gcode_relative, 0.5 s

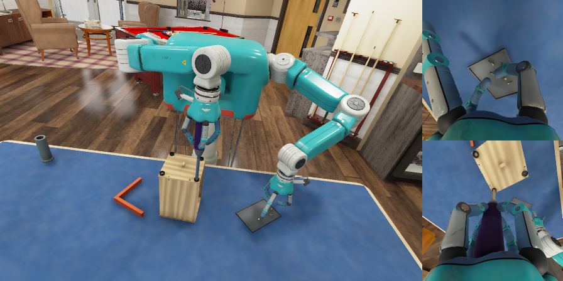R 510 2 340, 2 -4 -100, -25 97 -4, 25, tips 0 -19 123, 19 0 123, 0 19 122, -19 0 123. L 419 295 51, 0 -1 -100, 58 82 0, 12, tips 0 12 111, 97 0 108, 0 -13 111, -96 0 108. Base. Camera 1038 39 695, -83 -1 -55, -9 99 11

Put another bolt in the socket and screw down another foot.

T1 G91 G1 X-1.9 Y1.2 Z0.0 A0.0 B0.0 C0.0 S10.1
T2 G91 G1 X0.0 Y0.0 Z0.0 A0.0 B0.0 C0.0 S11.9
